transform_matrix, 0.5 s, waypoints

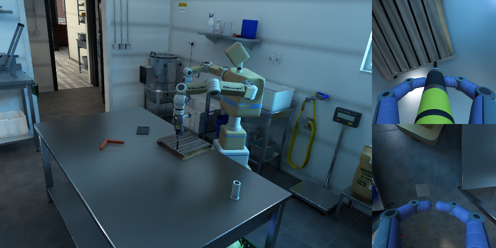R 341 -520 90, 0 1 -100, 94 35 1, 6, tips 0 -12 130, 0 11 130. L 519 383 159, -2 -3 -100, -30 95 -2, 25, tips 0 22 130, 0 -19 130. Base. Camera 756 2030 894, -16 -92 -37, -99 14 7
right matrix: -0.352 0.936 0.005 0.341 0.936 0.352 0.007 -0.520 0.005 0.007 -1.000 0.090; gripper: 0.006; thumb: 0.000 -0.012 0.130; index: 0.000 0.011 0.130
left matrix: -0.955 -0.298 -0.016 0.519 -0.297 0.954 -0.029 0.383 0.024 -0.023 -0.999 0.159; gripper: 0.025; thumb: 0.000 0.022 0.130; index: 0.000 -0.019 0.130
base: 0.000 0.000 0.000

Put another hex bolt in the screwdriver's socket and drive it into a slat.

right matrix: -0.352 0.936 0.004 0.341 0.936 0.352 0.007 -0.520 0.005 0.006 -1.000 0.090; thumb: 0.000 -0.011 0.130
left matrix: -0.955 -0.297 -0.016 0.518 -0.297 0.955 -0.028 0.379 0.023 -0.022 -0.999 0.170; gripper: 0.010; thumb: 0.000 0.002 0.118; index: 0.000 0.011 0.108
